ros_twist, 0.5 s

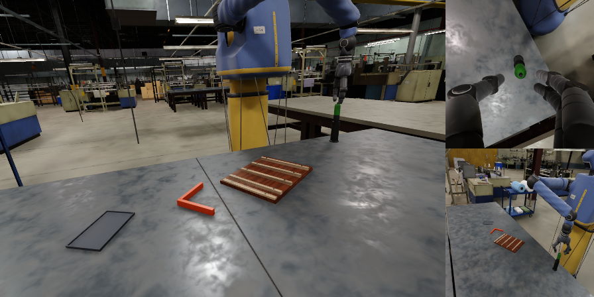R 503 243 239, -4 1 -100, -81 59 4, 60, tips 0 -42 176, 15 40 178, -15 40 178. Base. Camera 1408 -690 374, -91 27 -31, 30 95 -6

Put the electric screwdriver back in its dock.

twist: {linear: {x: -0.001, y: 0.001, z: 0.048}, angular: {x: 0.00, y: 0.00, z: 0.00}}
gripper: {position: 0.060}
thumb: {thumb_x: 0.000, thumb_y: 0.000, thumb_z: 0.000}
index: {index_x: 0.000, index_y: 0.000, index_z: 0.000}
middle: {middle_x: 0.000, middle_y: 0.000, middle_z: 0.000}
cmd_vel: {linear: {x: 0.000, y: 0.000}, angular: {z: 0.000}}
